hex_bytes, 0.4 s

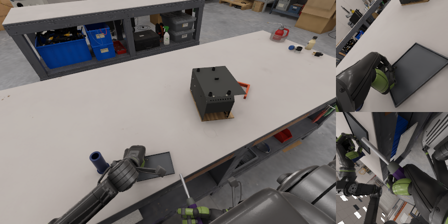R 28 550 92, -90 -40 -16, -43 89 16, 0, tips 35 64 103, 20 39 66, 5 37 67, -9 32 64, -23 35 64. L -106 609 299, 0 99 11, -1 11 -99, 0, tips 18 -41 105, 19 -55 107, 7 -45 63, -10 -42 57, -22 -41 51. Base. Head -26 46. Camera 607, 0 72 70, 100 0 0

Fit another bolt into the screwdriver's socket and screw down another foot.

800800800800800800FFF8008008008008008008008008008008008007F37FF801800800800800800800FFE8008008007F780C803800800800800800800800800800800800800800800
